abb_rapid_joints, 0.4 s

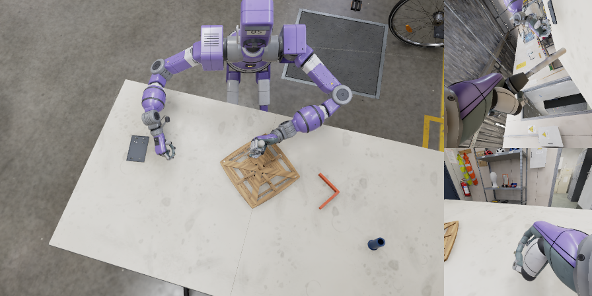R joints 20 58 15 99 85 -50 14, 498 -390 67, 16 56 -81, 98 -20 6, 0, tips 18 40 106, 20 53 107, 7 45 63, -10 43 56. L joints 99 48 -86 112 -76 -22 73, 596 3 252, 95 -30 -1, 28 89 -35, 0, tips 35 -64 103, 20 -37 68, 5 -36 68, -10 -34 61. Torso joints 356. Base. Camera 1170 -88 1689, -40 -4 -92, -1 100 -3
T_ROB_R: MoveAbsJ [20.1,57.6,15.4,98.6,85.0,-49.9,13.6], vmax, fine, tool0;
T_ROB_R: g_MoveTo 0.0;
T_ROB_R: Set_thumb [17.7,40.5,105.8];
T_ROB_R: Set_index [19.8,53.2,107.3];
T_ROB_R: Set_middle [6.6,44.8,62.7];
T_ROB_R: Set_ring [-10.0,42.9,55.8];
T_ROB_L: MoveAbsJ [98.9,48.0,-86.0,111.8,-75.8,-21.5,73.3], vmax, fine, tool0;
T_ROB_L: g_MoveTo 0.0;
T_ROB_L: Set_thumb [35.2,-63.6,102.5];
T_ROB_L: Set_index [19.6,-37.1,68.0];
T_ROB_L: Set_middle [5.4,-36.1,67.6];
T_ROB_L: Set_ring [-9.6,-33.8,61.3];
Set_torso [355.6];
Set_base [0.0,0.0,0.0];

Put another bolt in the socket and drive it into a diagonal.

T_ROB_R: MoveAbsJ [33.5,54.7,4.1,97.1,90.1,-53.9,12.1], vmax, fine, tool0;
T_ROB_R: g_MoveTo 0.6;
T_ROB_R: Set_thumb [18.6,43.5,104.5];
T_ROB_R: Set_index [19.9,49.6,105.3];
T_ROB_R: Set_middle [6.6,44.6,63.4];
T_ROB_R: Set_ring [-10.0,42.6,56.1];
T_ROB_L: MoveAbsJ [99.6,41.9,-87.8,116.5,-45.9,-43.0,48.3], vmax, fine, tool0;
T_ROB_L: Set_thumb [34.0,-64.3,102.3];
T_ROB_L: Set_index [20.1,-46.1,56.1];
T_ROB_L: Set_middle [5.3,-44.9,60.7];
T_ROB_L: Set_ring [-10.0,-41.1,53.8];
Set_base [0.1,0.1,0.0];
